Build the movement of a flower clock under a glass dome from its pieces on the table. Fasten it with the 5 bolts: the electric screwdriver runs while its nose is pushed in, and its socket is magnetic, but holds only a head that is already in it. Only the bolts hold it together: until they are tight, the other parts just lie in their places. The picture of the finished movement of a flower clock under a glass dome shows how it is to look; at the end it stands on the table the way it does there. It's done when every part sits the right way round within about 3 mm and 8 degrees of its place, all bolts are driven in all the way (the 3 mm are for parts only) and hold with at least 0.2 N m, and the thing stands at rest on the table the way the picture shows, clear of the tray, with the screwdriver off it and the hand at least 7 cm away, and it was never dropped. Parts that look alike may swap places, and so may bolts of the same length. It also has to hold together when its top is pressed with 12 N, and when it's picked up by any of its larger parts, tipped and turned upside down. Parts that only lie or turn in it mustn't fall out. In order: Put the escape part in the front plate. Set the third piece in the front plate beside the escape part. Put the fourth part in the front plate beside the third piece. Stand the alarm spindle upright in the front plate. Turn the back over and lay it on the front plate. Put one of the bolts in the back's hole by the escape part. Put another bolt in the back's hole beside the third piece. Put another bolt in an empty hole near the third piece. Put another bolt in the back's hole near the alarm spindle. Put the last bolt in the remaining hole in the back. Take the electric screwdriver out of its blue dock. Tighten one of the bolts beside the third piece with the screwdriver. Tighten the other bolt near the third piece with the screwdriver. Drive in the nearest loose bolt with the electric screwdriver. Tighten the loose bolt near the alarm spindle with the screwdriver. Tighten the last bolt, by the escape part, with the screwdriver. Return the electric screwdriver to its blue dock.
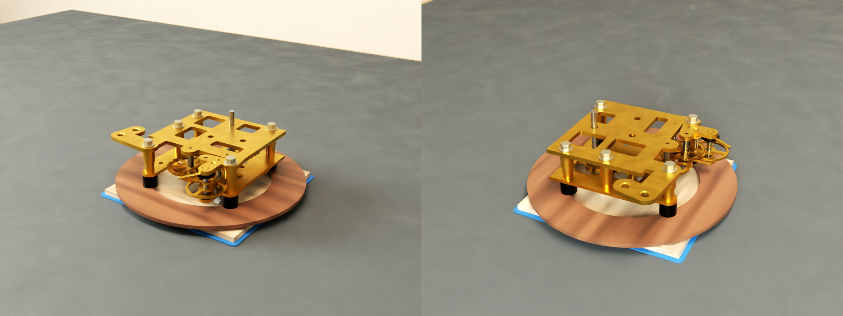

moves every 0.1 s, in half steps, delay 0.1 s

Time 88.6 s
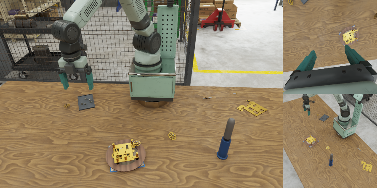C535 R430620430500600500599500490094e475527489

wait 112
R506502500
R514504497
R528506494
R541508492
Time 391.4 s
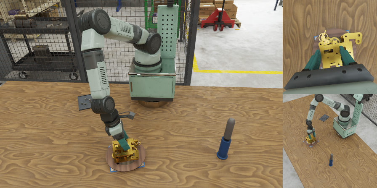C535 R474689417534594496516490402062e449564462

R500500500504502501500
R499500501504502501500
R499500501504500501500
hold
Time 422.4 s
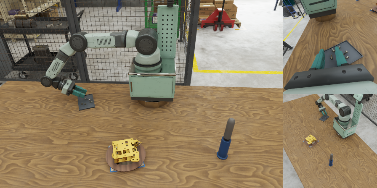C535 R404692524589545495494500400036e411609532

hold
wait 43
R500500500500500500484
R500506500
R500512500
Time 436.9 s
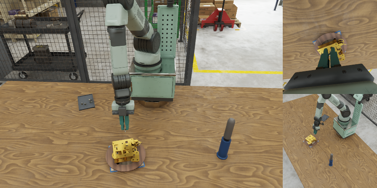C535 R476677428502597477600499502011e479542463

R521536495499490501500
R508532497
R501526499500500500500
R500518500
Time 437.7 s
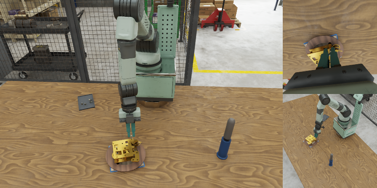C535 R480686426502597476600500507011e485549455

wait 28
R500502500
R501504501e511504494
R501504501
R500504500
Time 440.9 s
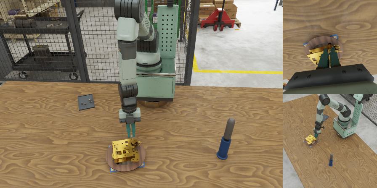C535 R480687427502597476600500507011e486549454

hold
R500502500
R500502500
R500504500
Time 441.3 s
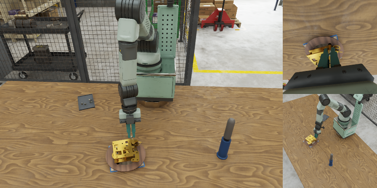C535 R480687427502597476600500507011e486550454

hold
R500504500
R500504500
R500504500
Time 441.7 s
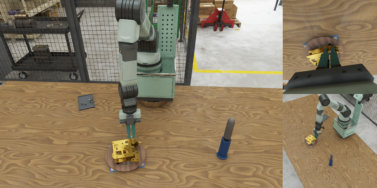C535 R480688427502597476600500507011e486551453

R500506500
R500508500
R500508500
hold
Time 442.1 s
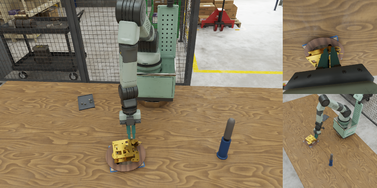C535 R480689427502597476600500507011e486552452

R500500500
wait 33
R500500500500500500514
R500500500500500500507
hold
hold
hold
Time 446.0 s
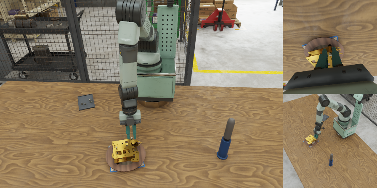C535 R480689427502597476600500507018e487552452

R500496500
R499490501
R499482501
R500476503
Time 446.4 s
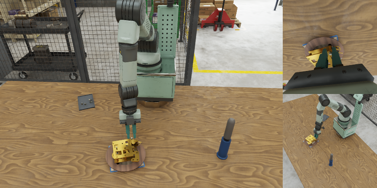C535 R480687427502597476600500507018e486550453

R500474503
R499476504500500500512
R500478503
R500482503
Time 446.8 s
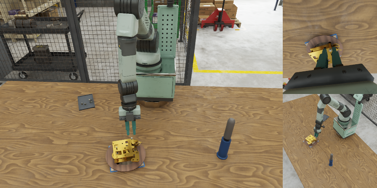C535 R480682427502597476600500507018e485545458

R499490501
hold
hold
hold
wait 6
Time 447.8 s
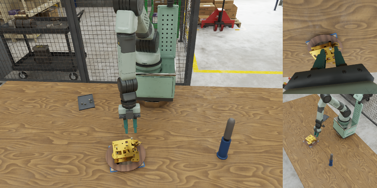C535 R480681428502597476600500507030e484544459

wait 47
R500496500
R501486501
R494480509503500503500
R483480520507504504500
R471484536513508507500
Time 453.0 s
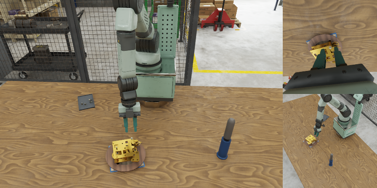C535 R479679428501597477600501507030e484542461

R460490550517510508500
R449494562523512511500
R443500570526516511500
R440502576530516509500
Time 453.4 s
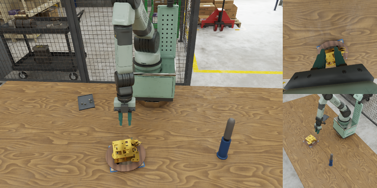C535 R470676440493599491600507500030e481539466

R439504580531518508500
R438504582531518505506
R439506580531518502500
R440506579533518501500
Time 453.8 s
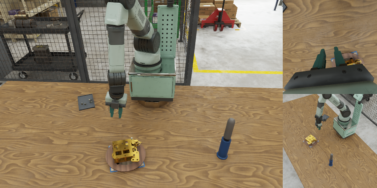C535 R459677454489599511599512490033e475540467

R440506579532518498500
R442506577531518497500
R443508579531518494500
R445508577530518492500
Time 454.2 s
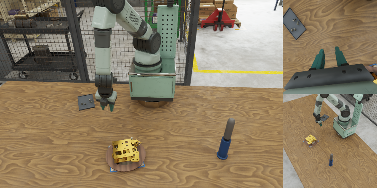C535 R445678473494593536597515479036e460546470

R443508579528518491500
R445508577528520488500
R446510576528520485500e428546525
R449510573524520484500
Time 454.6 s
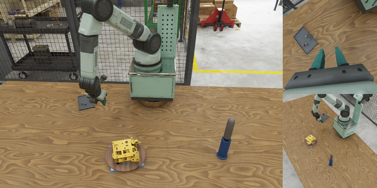C535 R434680489507583555594512469036e446554473

R449512576522520483500
R449512573522520483500
R449514570521518481500
R452516564518518481500
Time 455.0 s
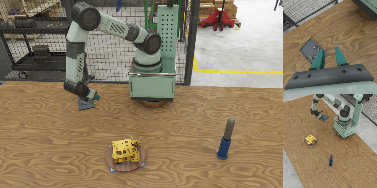C535 R423682504526571565590506457036e433566480

R458520557515516481500
R468524544511514486500
R478528531508510491500
R488530519506506494500
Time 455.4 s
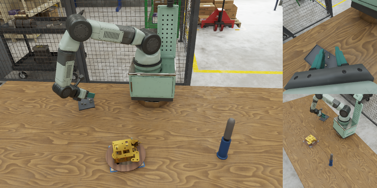C535 R415687515542561568585500447036e424579485

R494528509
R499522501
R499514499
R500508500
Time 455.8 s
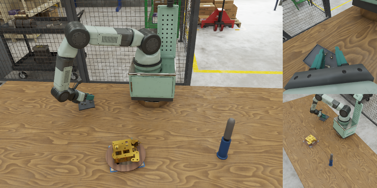C535 R414692516544559568584500446036e422584485

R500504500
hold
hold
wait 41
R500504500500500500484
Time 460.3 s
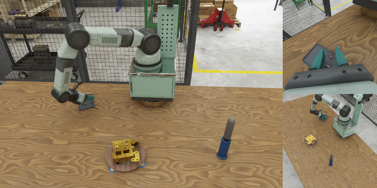C535 R414693516544559568584500446036e422584485

R500510500
R500518500
R500520500500498500500
R500520500
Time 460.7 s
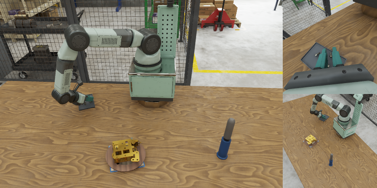C535 R414696517544559568584500446020e421587485

R500516500
R500512500
R500508500
R500506500
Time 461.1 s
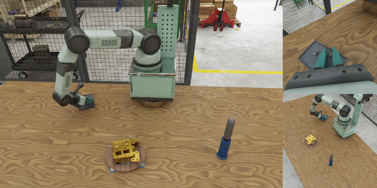C535 R414698517543559568584500446020e421590484

R500504500
R500504500
R500502500500500500480
hold
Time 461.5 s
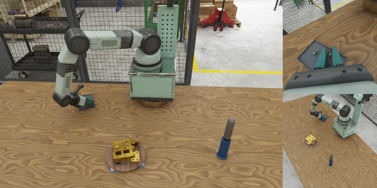C535 R414699517543559568584500446020e421590484

hold
hold
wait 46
R500494500
R500486500
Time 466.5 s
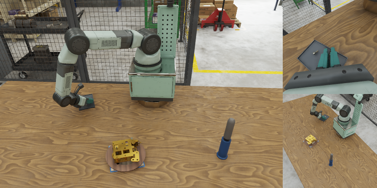C535 R414699517543559568584500446011e421590484

R501472499
R501458496499500501500
R510452484494500503500
R523452464489498506500
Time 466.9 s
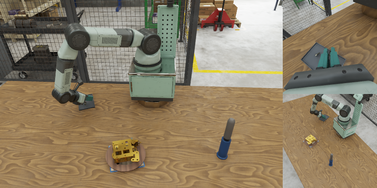C535 R414692516543560568585500447011e422585484

R539462443482496507500
R550472426476496510500e537426497
R557478416472496512500
R557482416472494512500
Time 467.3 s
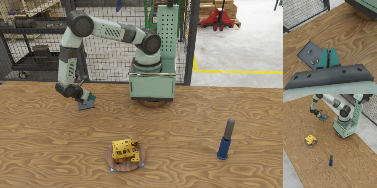C535 R424685501536573558586498450011e430566483

R558486411472494512500
R558488411472496512500
R558490411471496513500
R557490413471494513500
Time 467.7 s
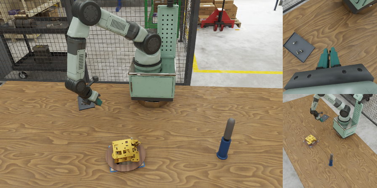C535 R435682485527585545588496453011e438558481

R557488413472494512500
R558488411470494510500
R558490414472494512500
R559492413471496513500
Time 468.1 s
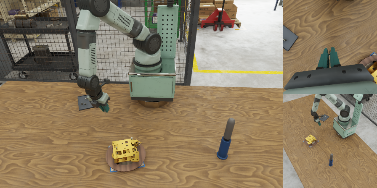C535 R448680464516595525591495459011e451547477

R561492411471496513500
R558492411472494512500
R558490409472494512500
R559490407472494512500
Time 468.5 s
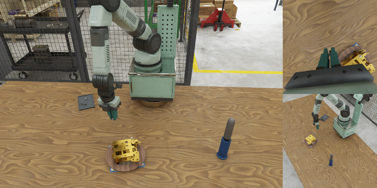C535 R461678445506600505593496463011e463543471

R559490410471494513500
R559494413471494513500
R561494411471494513500
R561494411472494512500
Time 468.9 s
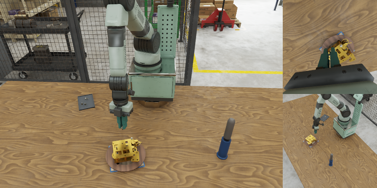C535 R473676427497599485595498468011e480542463

R558496414472494512500
R554502419473496510500
R543514433478496509500
R533530449483496509500
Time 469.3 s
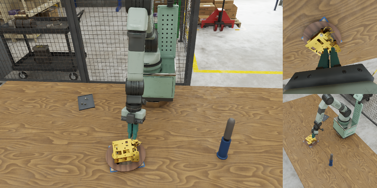C535 R484676412492595469596499471011e495544458

R521538470489498506500
R510536487
R501528499
R500522500
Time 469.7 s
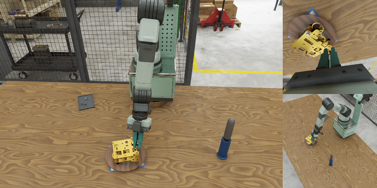C535 R487684406489592462596500473011e505552450

R500514500
R500510500
R499506501
hold
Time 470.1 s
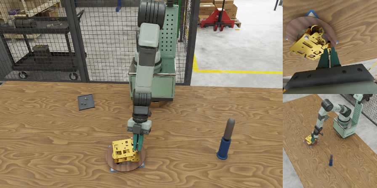C535 R487687406489592462596500473011e505554449

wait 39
R500502500
R500504500
R500504500
hold
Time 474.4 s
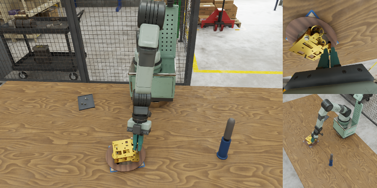C535 R487687406489592462596500473011e505555448

R500502500
R500504500
hold
R500502500
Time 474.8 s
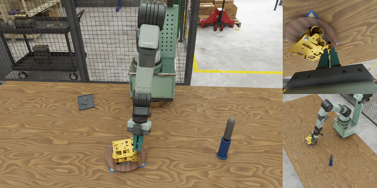C535 R487688406489592462596500473011e505555448

R500504500
R500506500
R500504500
R500504500
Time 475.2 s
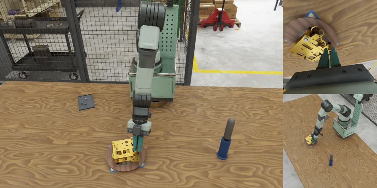C535 R487689406489592462596500473011e505556447

R500504500
R500506500
R500506500
hold
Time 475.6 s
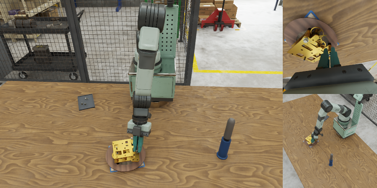C535 R487690406489592462596500473011e505557447

hold
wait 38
R500500500500500500515
R500500500500500500507
hold
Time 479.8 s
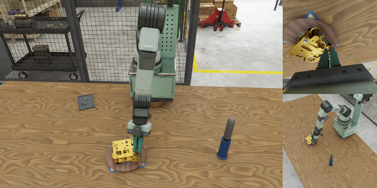C535 R487690406489592462596500473020e505557447

hold
hold
hold
R500496500
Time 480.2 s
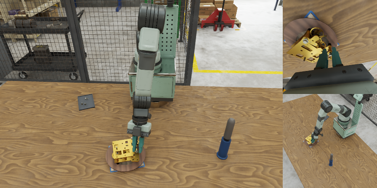C535 R487690406489592462596500473018e505557447

R501492501
R500486503
R500478503
R501474504
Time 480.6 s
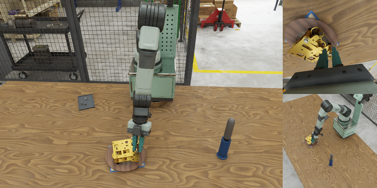C535 R487688407489592462596500473018e505554448

R501474504
R501476504500500500512
R500480503
R501488501
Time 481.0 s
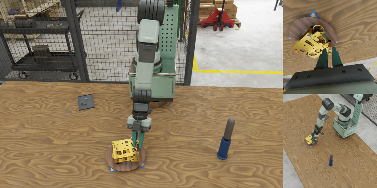C535 R487682407489592462596500473020e505550452

hold
R500498500
hold
hold
hold
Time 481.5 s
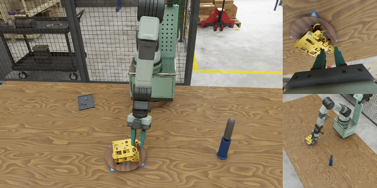C535 R487681408489592462596500473030e505549452

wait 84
R499496501
R500486503
R495480511504502501500
R483480526510508501500
R471486541516512501500
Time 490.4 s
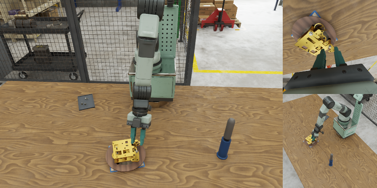C535 R487679409489592463596501472030e505547454

R460492553518516501500
R453496563521518501500
R447500572525522500500
R445502577530524498500
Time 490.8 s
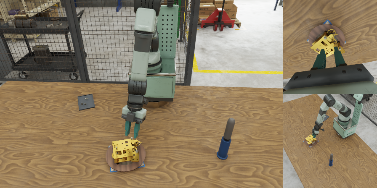C535 R478677421484596479592506461030e500543458

R445502580530524495500
R446502579528522494500
R443502579527524492500
R445504577527524490506
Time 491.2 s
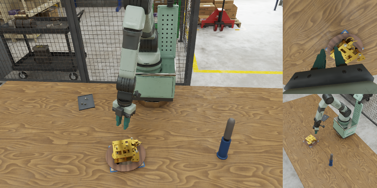C535 R467677437486599501584513448030e489542460

R445506580528524488500
R449506579527524487500e425512514
R448506580525524485500
R449506579522524483500
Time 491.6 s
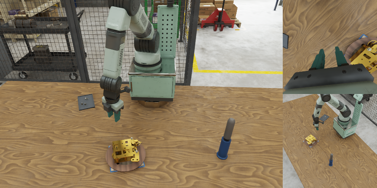C535 R457678452495598520577516438036e478544462

R449506576521524481500
R447506577519524480500
R450506574519524480500
R450504574518524478500
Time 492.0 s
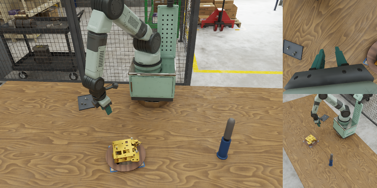C535 R446679468513593534567517428036e461548466

R453504571515524479500
R453506574514524477500
R453506574512524476500
R452506573511524474500
